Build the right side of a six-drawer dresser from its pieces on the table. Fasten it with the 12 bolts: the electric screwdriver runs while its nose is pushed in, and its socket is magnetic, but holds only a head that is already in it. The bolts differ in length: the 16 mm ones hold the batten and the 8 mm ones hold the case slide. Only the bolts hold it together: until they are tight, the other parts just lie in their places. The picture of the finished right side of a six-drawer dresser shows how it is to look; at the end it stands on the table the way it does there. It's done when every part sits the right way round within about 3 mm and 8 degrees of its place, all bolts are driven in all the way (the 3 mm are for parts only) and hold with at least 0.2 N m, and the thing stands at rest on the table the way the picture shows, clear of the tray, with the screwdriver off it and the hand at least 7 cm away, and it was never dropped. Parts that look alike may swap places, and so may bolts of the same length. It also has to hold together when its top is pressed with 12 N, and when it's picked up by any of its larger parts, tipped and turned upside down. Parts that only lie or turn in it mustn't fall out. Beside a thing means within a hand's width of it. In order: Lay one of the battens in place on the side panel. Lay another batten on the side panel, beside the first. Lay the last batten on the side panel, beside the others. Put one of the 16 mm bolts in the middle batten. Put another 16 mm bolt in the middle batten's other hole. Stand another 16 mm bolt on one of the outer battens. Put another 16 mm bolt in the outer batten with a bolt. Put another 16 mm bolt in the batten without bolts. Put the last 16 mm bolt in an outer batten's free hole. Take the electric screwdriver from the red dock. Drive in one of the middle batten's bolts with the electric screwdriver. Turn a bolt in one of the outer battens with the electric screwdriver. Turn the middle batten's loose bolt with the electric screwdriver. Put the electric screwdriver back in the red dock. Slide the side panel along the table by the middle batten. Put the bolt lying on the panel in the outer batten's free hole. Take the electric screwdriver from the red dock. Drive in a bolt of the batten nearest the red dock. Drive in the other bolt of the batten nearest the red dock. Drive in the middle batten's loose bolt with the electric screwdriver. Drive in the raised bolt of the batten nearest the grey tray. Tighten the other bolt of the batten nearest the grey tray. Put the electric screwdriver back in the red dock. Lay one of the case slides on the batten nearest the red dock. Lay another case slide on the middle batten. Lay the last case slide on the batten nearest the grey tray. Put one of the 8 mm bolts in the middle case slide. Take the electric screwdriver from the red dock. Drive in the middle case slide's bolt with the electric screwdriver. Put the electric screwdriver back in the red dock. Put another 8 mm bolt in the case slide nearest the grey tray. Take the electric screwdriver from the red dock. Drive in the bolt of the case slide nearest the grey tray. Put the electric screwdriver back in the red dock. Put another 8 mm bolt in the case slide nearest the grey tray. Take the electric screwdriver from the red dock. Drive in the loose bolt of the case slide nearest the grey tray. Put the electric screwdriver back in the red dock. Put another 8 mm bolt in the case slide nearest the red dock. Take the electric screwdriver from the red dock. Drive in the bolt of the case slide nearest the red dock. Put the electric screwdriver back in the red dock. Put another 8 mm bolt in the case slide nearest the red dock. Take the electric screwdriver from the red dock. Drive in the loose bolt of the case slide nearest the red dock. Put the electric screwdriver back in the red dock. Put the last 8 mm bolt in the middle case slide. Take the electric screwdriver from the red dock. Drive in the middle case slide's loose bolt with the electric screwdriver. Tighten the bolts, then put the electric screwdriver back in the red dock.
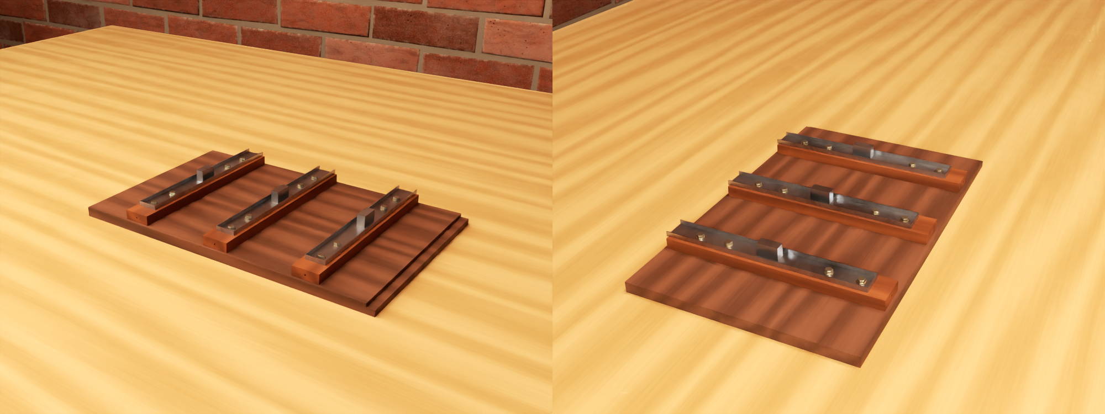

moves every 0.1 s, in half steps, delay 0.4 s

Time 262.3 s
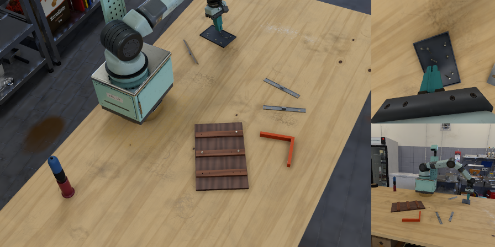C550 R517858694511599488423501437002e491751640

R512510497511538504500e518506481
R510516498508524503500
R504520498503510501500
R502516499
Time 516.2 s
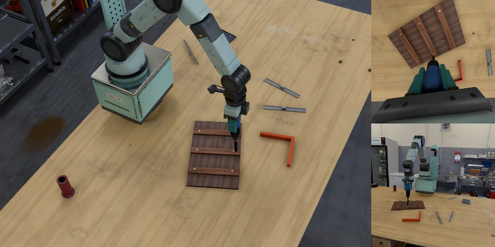C550 R524821515500600500538500593036e479702547

hold
hold
R498500501
R498504501
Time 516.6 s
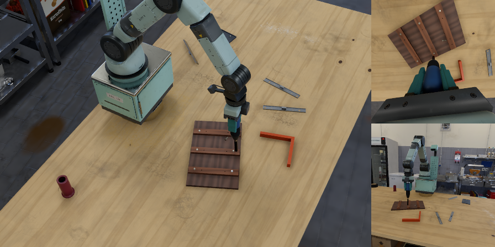C550 R524821515500600500538500593036e479702547

R500506500
R500508500
R502508499
R500508500
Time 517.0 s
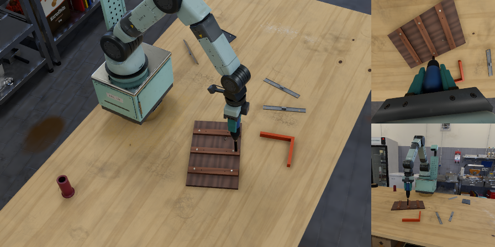C550 R524821515500600500538500593036e479702547

R500508500
R500508500
R500508500
R500508500
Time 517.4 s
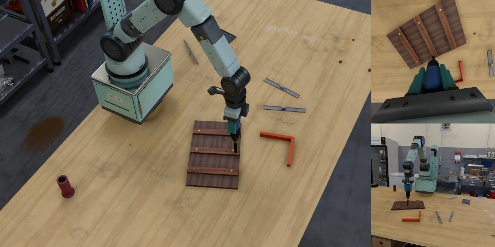C550 R524823515500600500538500593036e480703546

R500508500
R500508500
R500508500
hold
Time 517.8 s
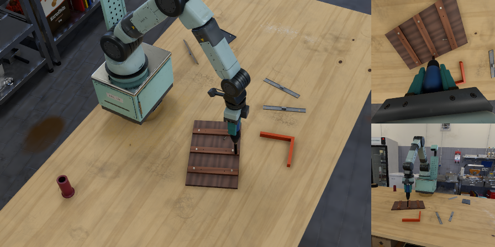C550 R524825515500600500538500593036e481704545

hold
hold
R501506502
hold
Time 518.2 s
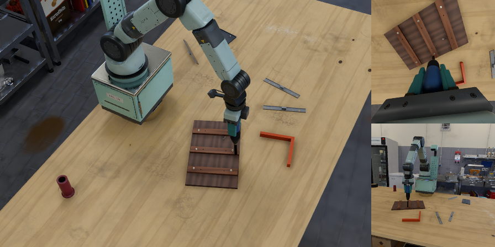C550 R524826515500600499538501593036e481705545

hold
R498506501
hold
hold
